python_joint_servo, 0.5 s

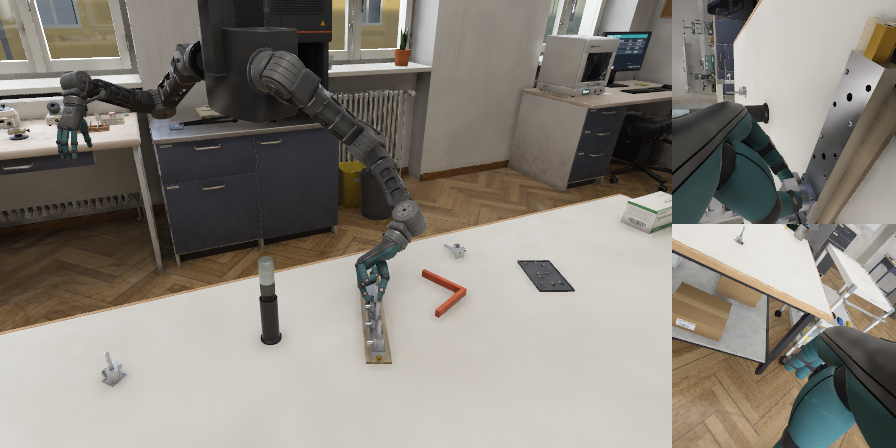R joints -2 52 10 122 -106 80 157, 440 -330 233, 0 0 -100, 70 72 0, 96, tips 15 -12 123, 21 106 124, 4 106 125, -13 107 122. L joints -47 22 58 86 108 -54 -143, 177 713 47, 51 54 -67, -71 70 2, 3, tips 17 -34 124, 17 -58 125, 7 -45 63, -11 -43 55. Torso joints 381. Base. Camera 852 1225 685, -64 -61 -46, -69 72 1
right.servo_j([-0.037, 0.911, 0.173, 2.125, -1.847, 1.396, 2.735])
right.gripper.move(0.096)
right.move_thumb(0.015, -0.012, 0.123)
right.move_index(0.021, 0.106, 0.124)
right.move_middle(0.004, 0.106, 0.125)
right.move_ring(-0.013, 0.107, 0.122)
left.servo_j([-0.817, 0.384, 1.013, 1.506, 1.885, -0.949, -2.501])
left.gripper.move(0.003)
left.move_thumb(0.017, -0.034, 0.124)
left.move_index(0.017, -0.058, 0.125)
left.move_middle(0.007, -0.045, 0.063)
left.move_ring(-0.011, -0.043, 0.055)
torso.move(0.381)
base.move(0.000, 0.000, 0.000)

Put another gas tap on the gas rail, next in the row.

left.servo_j([-0.821, 0.389, 1.011, 1.512, 1.880, -0.949, -2.489])
left.gripper.move(0.000)
left.move_thumb(0.019, -0.050, 0.119)
left.move_index(0.019, -0.043, 0.120)
left.move_ring(-0.010, -0.043, 0.056)
